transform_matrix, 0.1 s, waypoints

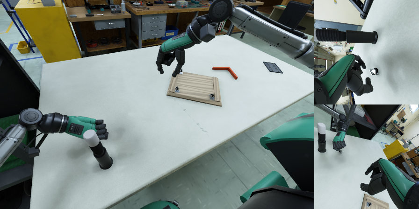R 470 -272 261, 0 0 -100, 71 70 0, 17, tips 15 24 125, 15 69 125, 7 44 74, -10 40 66, -21 39 60. L 491 6 39, 44 -52 -73, 77 63 2, 17, tips 17 -24 106, 17 -70 108, 7 -44 74, -10 -40 66, -21 -40 59. Base. Head -27 40. Camera 134 -39 525, 59 -35 -73, -45 -89 6
right matrix: -0.704 0.710 0.003 0.470 0.710 0.704 0.002 -0.272 0.000 0.003 -1.000 0.261; gripper: 0.017; thumb: 0.015 0.024 0.125; index: 0.015 0.069 0.125; middle: 0.007 0.044 0.074; ring: -0.010 0.040 0.066; little: -0.021 0.039 0.060
left matrix: -0.457 0.773 0.441 0.491 0.574 0.634 -0.518 0.006 -0.680 0.016 -0.733 0.039; gripper: 0.017; thumb: 0.017 -0.024 0.106; index: 0.017 -0.070 0.108; middle: 0.007 -0.044 0.074; ring: -0.010 -0.040 0.066; little: -0.021 -0.040 0.059
base: 0.000 0.000 0.000
head: -0.473 0.698

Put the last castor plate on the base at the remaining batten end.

right matrix: -0.704 0.710 0.003 0.471 0.710 0.704 0.001 -0.272 -0.001 0.003 -1.000 0.261; index: 0.015 0.070 0.126; middle: 0.006 0.043 0.074
left matrix: -0.319 0.841 0.437 0.484 0.588 0.538 -0.605 0.010 -0.743 0.064 -0.666 0.031; thumb: 0.017 -0.025 0.106; index: 0.016 -0.070 0.108; ring: -0.010 -0.040 0.065; little: -0.022 -0.039 0.059
base: 0.000 0.001 0.000
head: -0.471 0.698
